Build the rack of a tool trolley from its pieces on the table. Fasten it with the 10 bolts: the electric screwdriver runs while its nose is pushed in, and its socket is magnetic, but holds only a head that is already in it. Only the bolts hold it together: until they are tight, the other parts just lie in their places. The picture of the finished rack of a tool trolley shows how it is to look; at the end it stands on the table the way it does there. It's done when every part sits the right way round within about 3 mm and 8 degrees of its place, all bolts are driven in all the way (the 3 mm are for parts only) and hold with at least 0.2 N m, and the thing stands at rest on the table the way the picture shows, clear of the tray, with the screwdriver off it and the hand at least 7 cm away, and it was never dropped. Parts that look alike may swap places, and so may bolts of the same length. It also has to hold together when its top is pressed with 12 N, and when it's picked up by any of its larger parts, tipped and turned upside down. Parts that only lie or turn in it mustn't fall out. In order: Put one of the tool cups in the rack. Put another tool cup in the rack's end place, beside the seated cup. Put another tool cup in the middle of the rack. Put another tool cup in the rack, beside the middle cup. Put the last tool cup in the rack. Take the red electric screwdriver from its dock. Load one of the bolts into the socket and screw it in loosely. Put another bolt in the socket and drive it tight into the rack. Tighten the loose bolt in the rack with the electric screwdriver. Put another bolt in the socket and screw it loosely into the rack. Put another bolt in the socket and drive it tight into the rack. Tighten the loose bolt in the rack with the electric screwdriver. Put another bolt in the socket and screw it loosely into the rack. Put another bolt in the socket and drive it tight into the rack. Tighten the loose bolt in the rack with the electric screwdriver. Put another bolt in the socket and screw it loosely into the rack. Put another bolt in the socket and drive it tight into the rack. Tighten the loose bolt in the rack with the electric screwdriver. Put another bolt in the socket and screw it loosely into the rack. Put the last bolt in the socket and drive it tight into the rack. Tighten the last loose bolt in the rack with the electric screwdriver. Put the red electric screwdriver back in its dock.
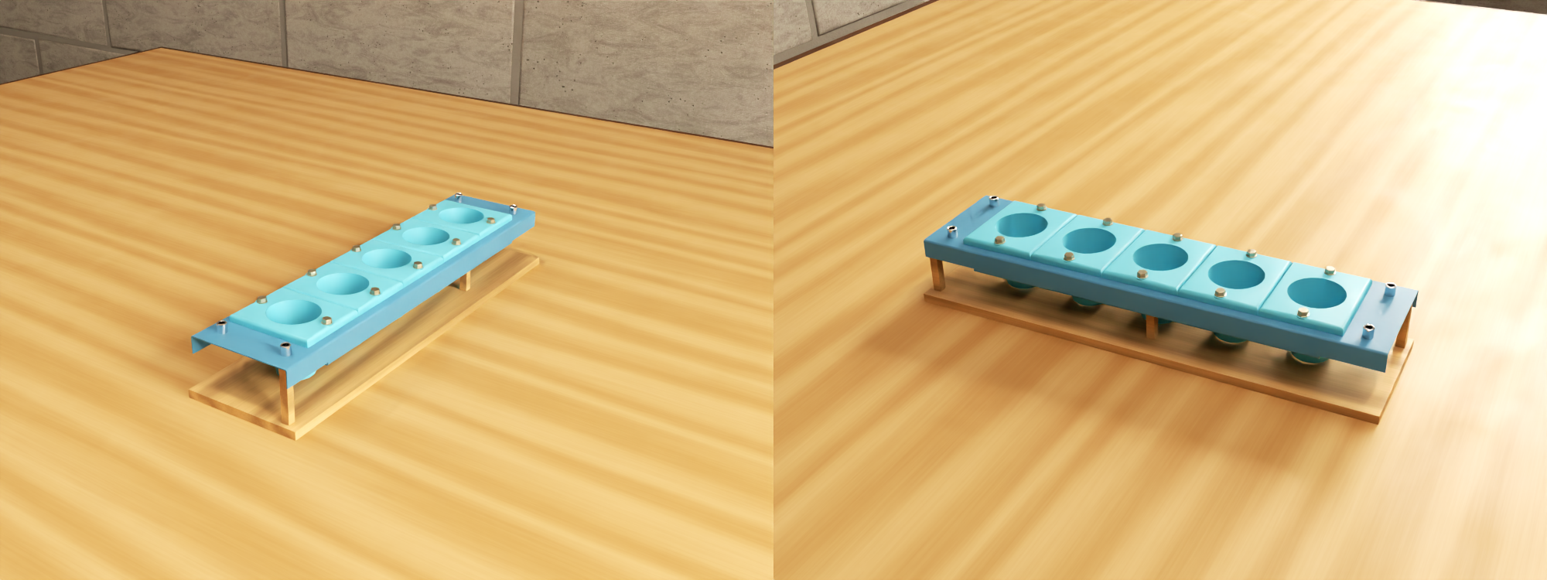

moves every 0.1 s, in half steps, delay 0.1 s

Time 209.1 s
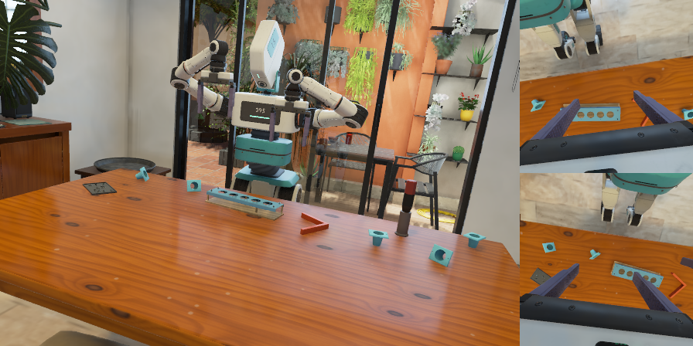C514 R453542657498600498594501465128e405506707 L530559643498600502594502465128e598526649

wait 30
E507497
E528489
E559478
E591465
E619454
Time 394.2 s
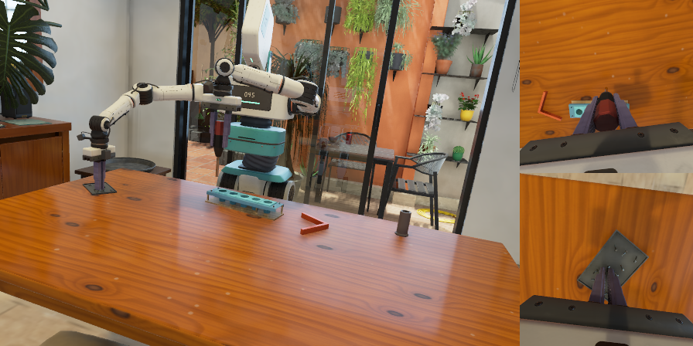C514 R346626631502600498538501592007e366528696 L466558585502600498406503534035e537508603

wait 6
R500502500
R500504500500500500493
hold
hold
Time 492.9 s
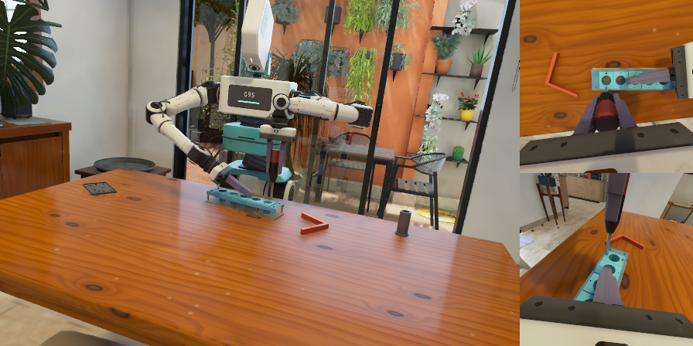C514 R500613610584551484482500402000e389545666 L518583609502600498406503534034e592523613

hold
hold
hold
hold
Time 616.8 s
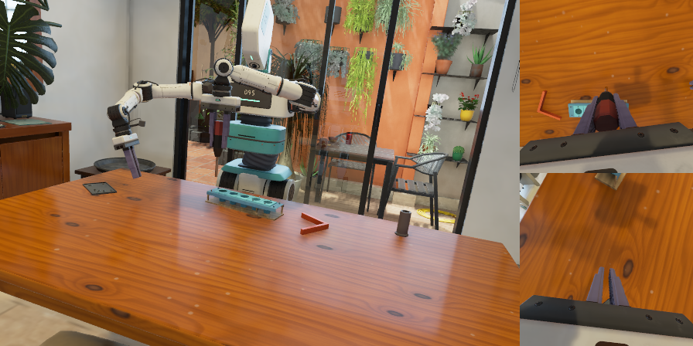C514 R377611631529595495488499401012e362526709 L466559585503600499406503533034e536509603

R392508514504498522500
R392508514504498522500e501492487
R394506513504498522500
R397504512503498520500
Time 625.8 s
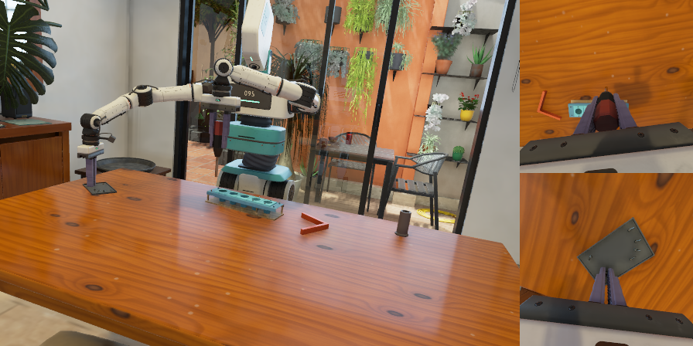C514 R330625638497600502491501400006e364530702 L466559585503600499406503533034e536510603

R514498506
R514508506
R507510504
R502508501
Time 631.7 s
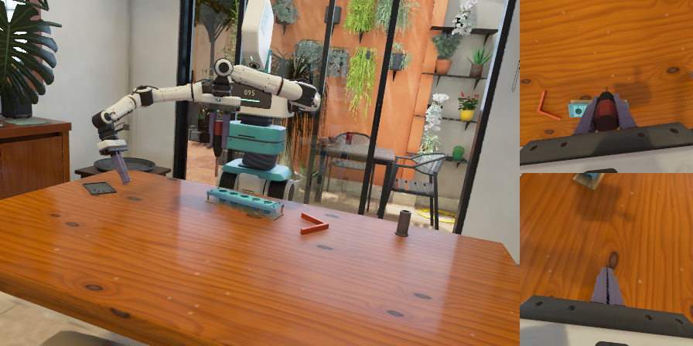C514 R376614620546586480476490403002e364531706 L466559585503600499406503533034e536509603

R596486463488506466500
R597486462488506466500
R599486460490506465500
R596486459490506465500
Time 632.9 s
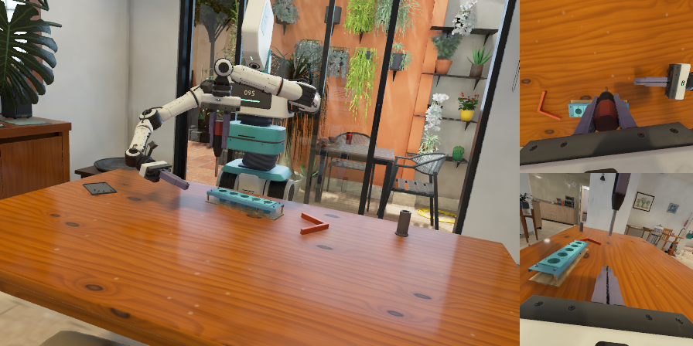C514 R442604593589524460460496409002e377556693 L466559585503600499406503533034e536509603

R578488468494502472500
R569490472495502481500
R561492475496502487500
R550494478498502492500e529510477
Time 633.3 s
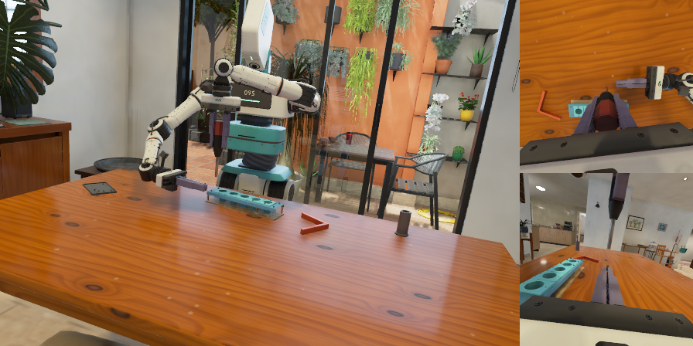C514 R459602586591505459458500409002e389566686 L466559585503600499406503533034e536509603

R537494483
R524496489500500500500
R517498493
R509500495
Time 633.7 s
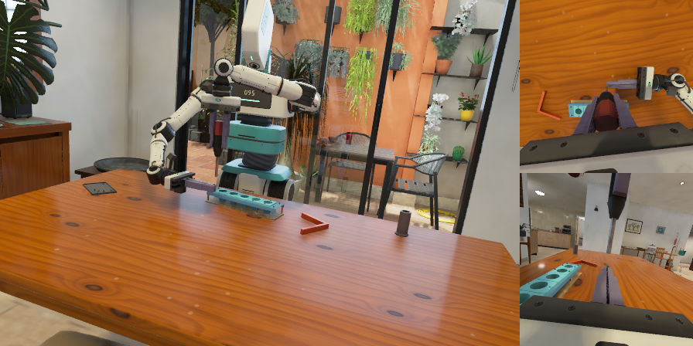C514 R467601583591503458458501409002e394568682 L466559585503600499406503533034e536509603

R504500499
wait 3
R500500500500500500509
hold
hold
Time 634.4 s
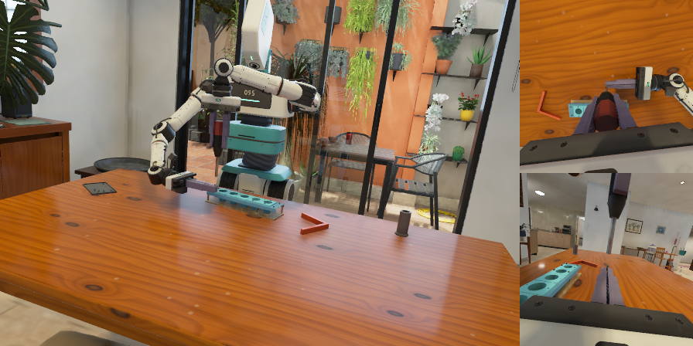C514 R468601583591503458458501409002e394568682 L466559585503600499406503533034e536509603

hold
hold
hold
hold
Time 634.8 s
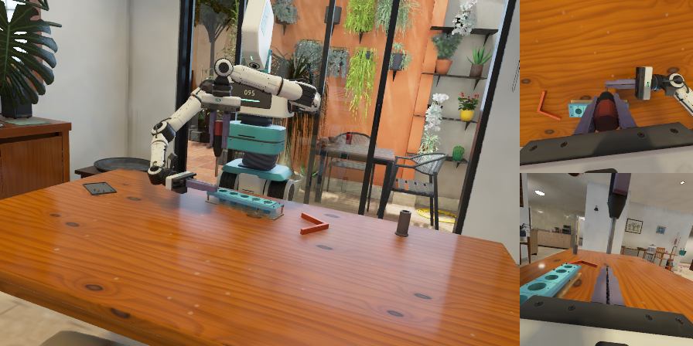C514 R468601583591503458458501409002e394568682 L466559585503600499406503533034e536509603

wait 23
L500502500
L498510499
L498518499
L498518499
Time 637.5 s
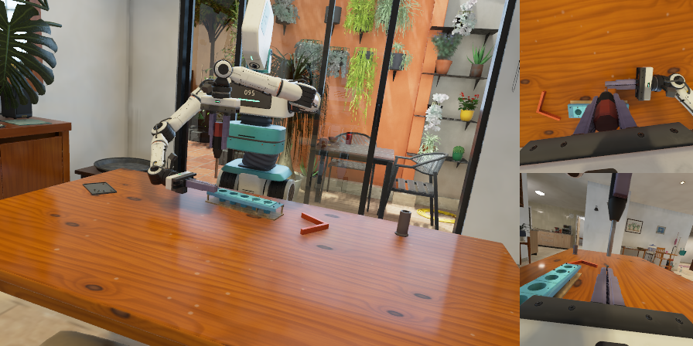C514 R468601583591503458458501409002e394568682 L466561585503600499406503533034e536510603

L498514499
L500510500
R500498500 L500508500
L500506500
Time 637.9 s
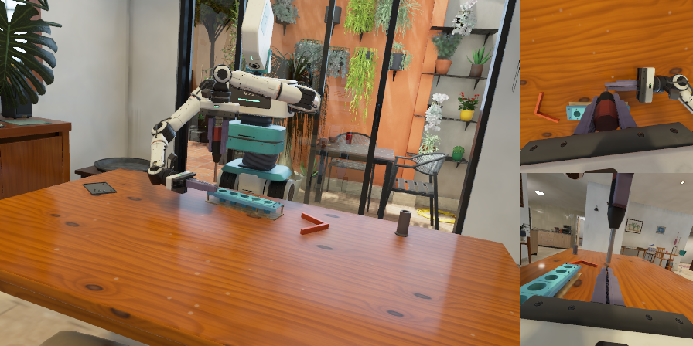C514 R468601583591503458458501409002e394568682 L465564585503600499406503533034e536512603

L500504500
L501506502
L500506500
L500508500
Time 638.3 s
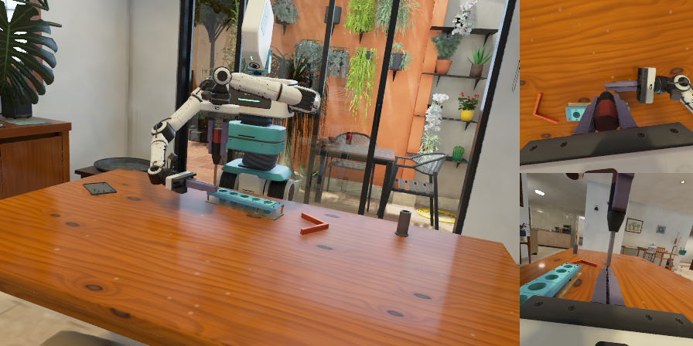C514 R468601583591503458458501409002e394568682 L465566585502600499406503533034e536513603

R500496500499500498509 L500510500
L501508502
L502502501
L504498499
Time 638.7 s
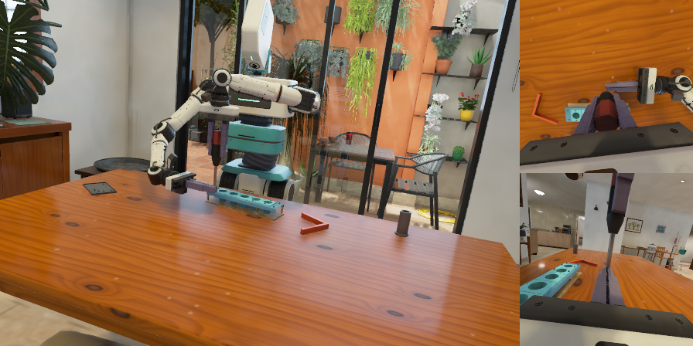C514 R468601583591503458458501409003e394568682 L465567585503600499406503533034e536513603

R500494500 L504496499
L504496499
hold
L502502501
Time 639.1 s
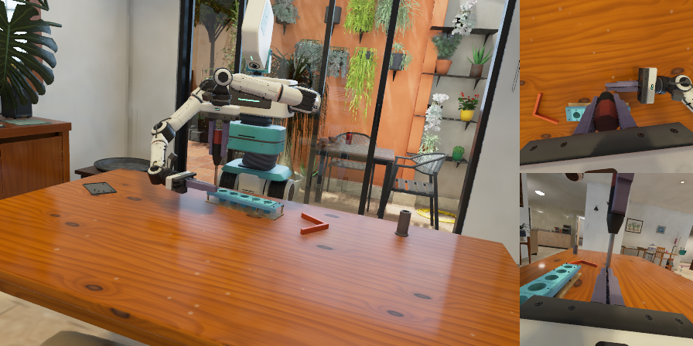C514 R468600583591503458458501409003e394568682 L466566585502600499406502533034e537513603

L502506501
L502508499
L502510499
L500510500
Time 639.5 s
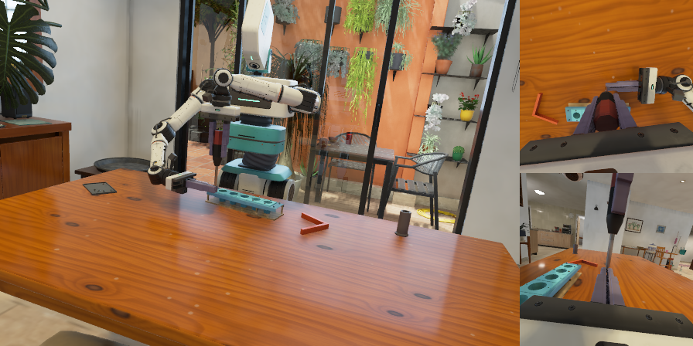C514 R468601583591503458458501409003e394568682 L466567585502600500406502533034e537514602

L500510500
hold
hold
hold
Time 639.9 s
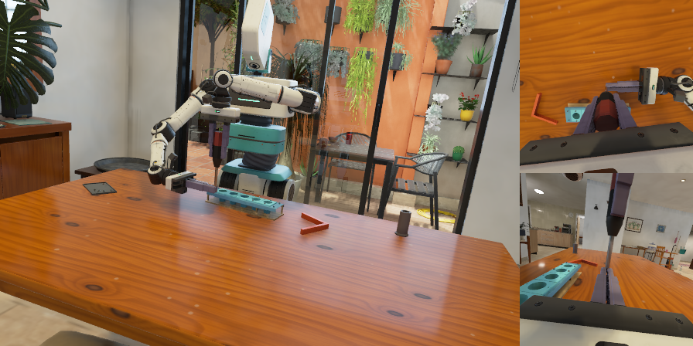C514 R467601583591504458458501409003e394568682 L466568584502600500406502533034e537514602

hold
hold
hold
L500504500
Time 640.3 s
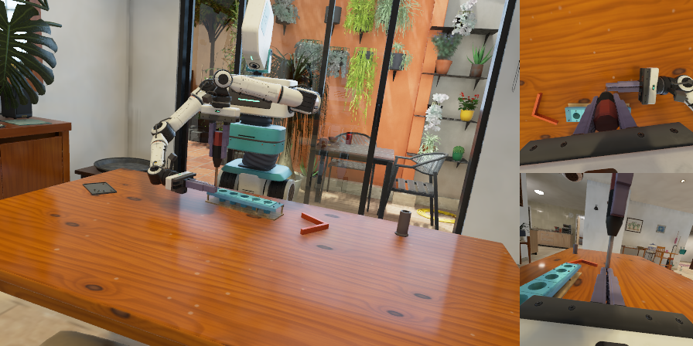C514 R468601583591503458458501409003e394568682 L466568584503600499406503533034e537514602

hold
hold
hold
hold
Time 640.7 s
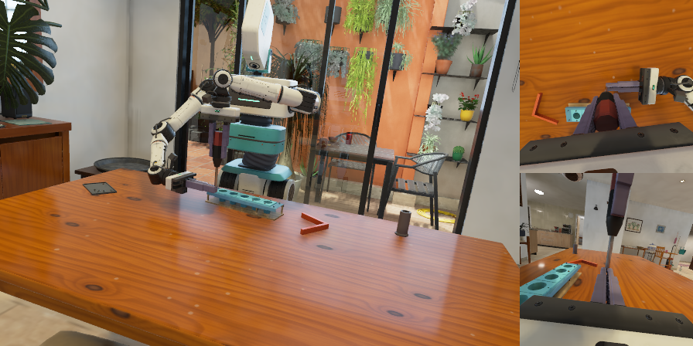C514 R467601582591504458458501409003e394568682 L466568584503600499406503533034e537514602

hold
hold
hold
R501496502499498498514
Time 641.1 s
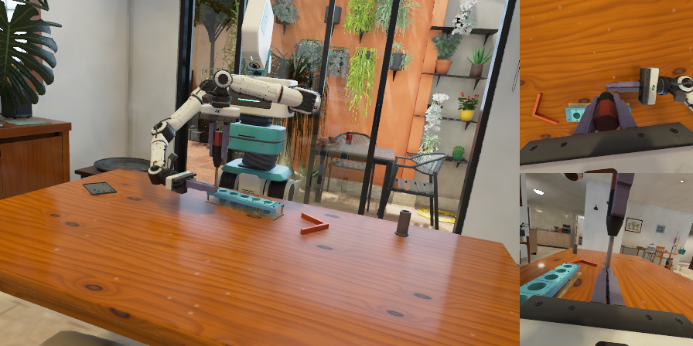C514 R468601583591503458458501409003e394568682 L466568584503600500406503533034e537514602

R500496500499498498513
R500496500498500499500
hold
hold
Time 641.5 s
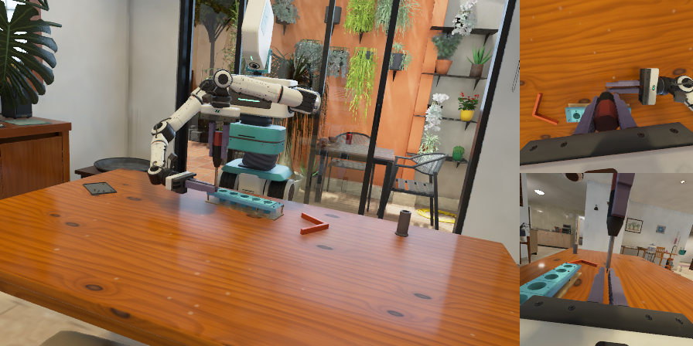C514 R468601583591503458458501409017e394568682 L466568584503600499406503533034e537514602

hold
hold
hold
hold
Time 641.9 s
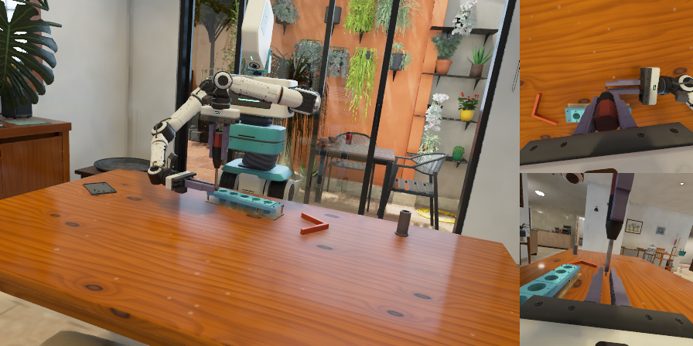C514 R468600582591502458458500409016e394568682 L466569584503600500406503533034e537515602

hold
hold
hold
hold
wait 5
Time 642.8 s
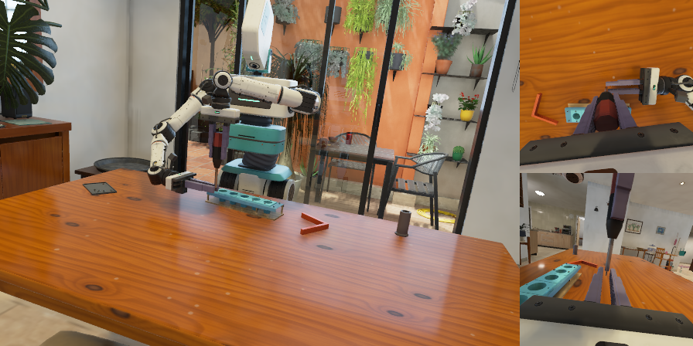C514 R468601583591502458458500409016e394568682 L466569584503600499406503533034e537514602

hold
L500492500
L500486500
L501474502
L503464503
L511468511
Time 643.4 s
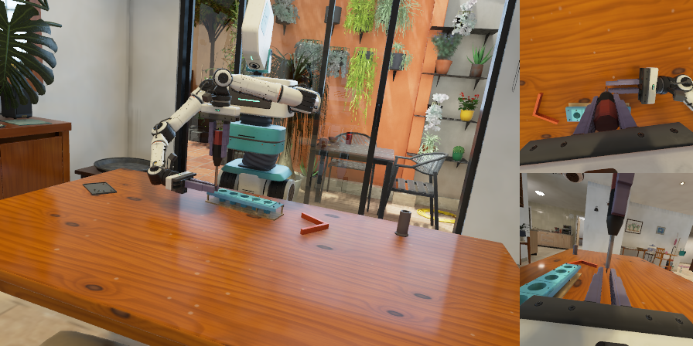C514 R468601583591502458458500409016e394568682 L466567584503600499406503533034e537513603

R501500502501500502500 L521480523
R506502513502498506500 L535496536
R509502526503494510500 L544510548e557492495
R513504546507490517500 L550518553
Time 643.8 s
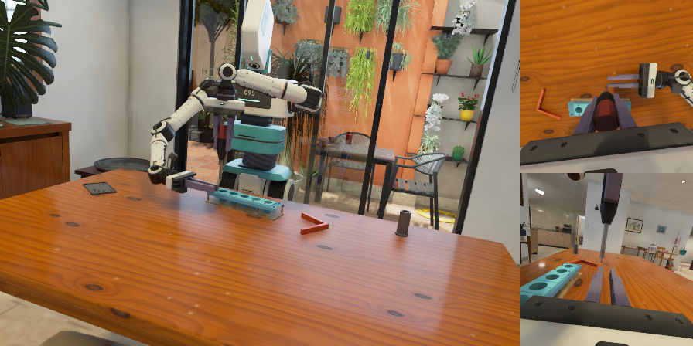C514 R468601584591504459459500409016e393568683 L471562589502600499406503533034e542512602

R518504564509488525500 L550518554e558500498
R519506574508488529500 L551520556
R520508578510486528500 L553520556
R519508576509484526500 L544522548
